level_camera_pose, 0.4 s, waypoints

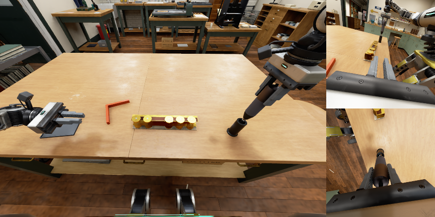R 331 239 265, 0 100 1, 0 -1 100, 37. L -315 326 245, 99 10 3, 3 0 -100, 16. Base. Head 0 48. Camera 466, 0 74 67, 100 0 0
R583560316500600501500499600037 L421582311599510503503500400016 B500500500 E500500

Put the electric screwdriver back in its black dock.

R583567316500600501500499600027 E501500
